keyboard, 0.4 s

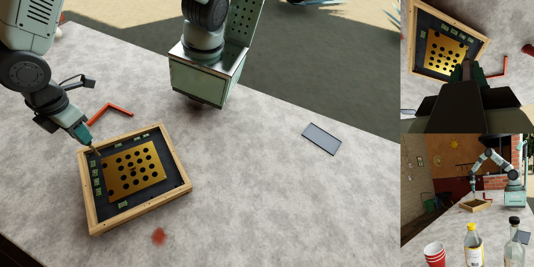R -297 435 263, 0 100 0, -88 0 47, 29. Camera 644, 5 84 54, 100 -6 0

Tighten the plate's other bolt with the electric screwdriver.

> f9 s2 x29
